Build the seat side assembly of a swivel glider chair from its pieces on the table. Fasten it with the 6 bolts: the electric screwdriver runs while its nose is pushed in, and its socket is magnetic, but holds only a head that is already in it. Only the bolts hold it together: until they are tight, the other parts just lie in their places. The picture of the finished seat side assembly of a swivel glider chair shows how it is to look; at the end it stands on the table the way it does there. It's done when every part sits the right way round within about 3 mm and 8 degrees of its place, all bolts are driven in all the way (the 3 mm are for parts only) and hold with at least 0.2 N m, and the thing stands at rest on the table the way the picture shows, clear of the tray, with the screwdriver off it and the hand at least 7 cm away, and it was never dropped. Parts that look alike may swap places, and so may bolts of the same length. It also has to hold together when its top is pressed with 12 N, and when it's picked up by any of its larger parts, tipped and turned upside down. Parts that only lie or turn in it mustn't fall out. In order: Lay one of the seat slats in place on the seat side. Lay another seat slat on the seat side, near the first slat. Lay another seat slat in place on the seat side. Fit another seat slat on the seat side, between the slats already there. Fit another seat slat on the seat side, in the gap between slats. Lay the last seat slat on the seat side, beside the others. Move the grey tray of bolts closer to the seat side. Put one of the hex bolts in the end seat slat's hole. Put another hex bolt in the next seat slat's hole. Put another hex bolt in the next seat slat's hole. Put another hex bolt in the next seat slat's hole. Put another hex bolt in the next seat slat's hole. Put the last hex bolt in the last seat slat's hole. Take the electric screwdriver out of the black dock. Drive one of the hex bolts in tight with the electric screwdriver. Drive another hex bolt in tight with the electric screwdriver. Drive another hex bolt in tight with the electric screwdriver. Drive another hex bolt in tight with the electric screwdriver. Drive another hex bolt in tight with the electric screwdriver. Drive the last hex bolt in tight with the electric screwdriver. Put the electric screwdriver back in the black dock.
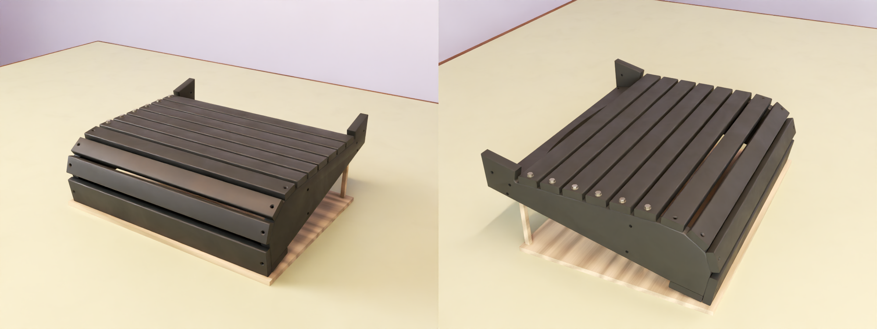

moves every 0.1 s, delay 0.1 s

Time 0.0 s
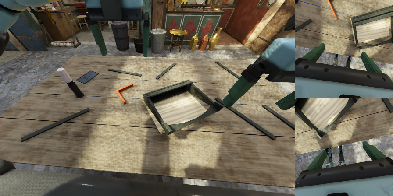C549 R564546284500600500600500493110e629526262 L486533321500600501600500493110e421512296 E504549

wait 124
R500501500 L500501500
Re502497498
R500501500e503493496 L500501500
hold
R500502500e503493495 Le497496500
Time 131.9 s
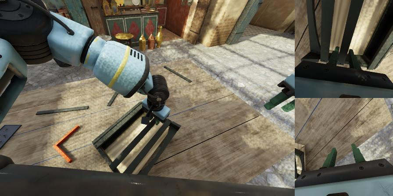C549 R618573301500600500599500484046e645547235 L511610308501600500425501566029e448511298 E504549

L493480502500501500500
L482481505500503500500
L470486509500505500517
L460492512500507500500
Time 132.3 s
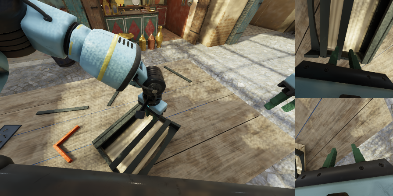C549 R618573301500600500599500484046e645547235 L505602310501600500427501568029e442507297 E504549

L454497513500508501500e453506499
L451500514500508501500
L451501514499508500500e450514496
R500500500 L451500514500508500500e449517493
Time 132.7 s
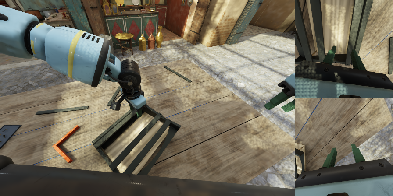C549 R618573301500600500599500484046e645547235 L486601315500600500435500576046e423508296 E504549

L450501515500508500500
L451501514500509501500e457515487
L452499515500509501500e459517485
L452500514500508500500
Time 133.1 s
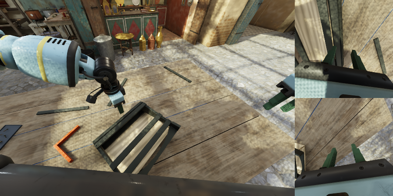C549 R618574301500600500599500484046e645548235 L465601322500600500445500584046e403515292 E504549

L451501514500508500500
L452500515500508500500
L452500515500508501500e472515481
L452500514500508501500
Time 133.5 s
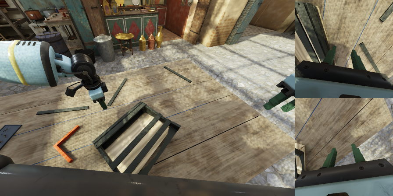C549 R618573301500600500599500484046e645547235 L444601328501600500456501590046e387521284 E504549

L452500514500508501500
L452499514501508500500
R500501500 L451501513500508500500
L451500514500509500500e487505487
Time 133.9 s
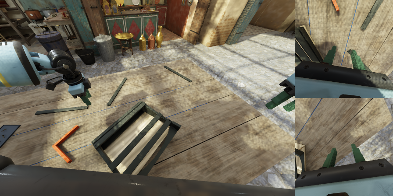C549 R618572301500600500599500484046e645547235 L423600333500600500467500594046e377525275 E504549

L453499515500509501500
L453500514500508501500
L454505511500507501500
L462507511501506500500
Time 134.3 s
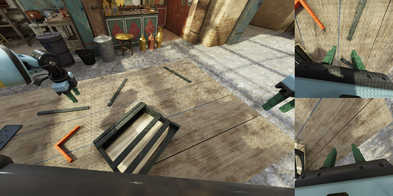C549 R618575301500600500599500484046e645548235 L402602340500600500479500598046e373530271 E504549

L472515509500505500500
L484524506500503500500
L493530503
L498533501e504509506
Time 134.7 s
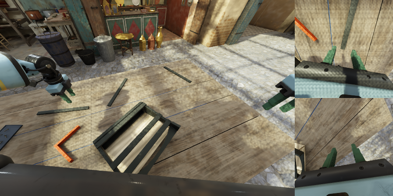C549 R618574301500600500599500484046e645548235 L392610343500600500485500599046e372534271 E504549

Re500504502 L499534501
L500532501
L500530499
L501515502
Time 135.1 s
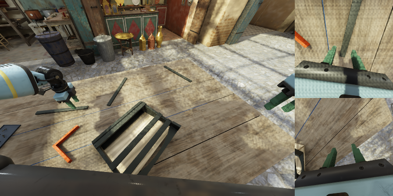C549 R618572301500600500599500484046e645547235 L392622342500600500485500599046e373538273 E504549

L500513499
hold
L500502500
hold
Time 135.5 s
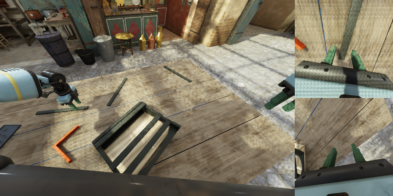C549 R618573301500600500599500484046e645547235 L392627343500600500485500599046e374541274 E504549

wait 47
L500499500
L499496499
L494493499
L484490498
L473491496
